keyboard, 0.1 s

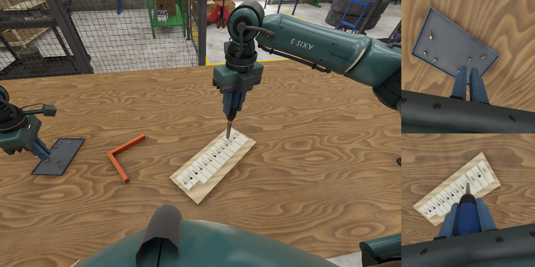R 89 304 392, 0 100 0, 91 0 41, 28. L -470 425 323, 0 100 0, 33 0 -94, 7. Base. Camera 475, 0 72 69, 100 0 0

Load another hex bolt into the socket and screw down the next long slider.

R> f3 s1 x28 L> a1 f3
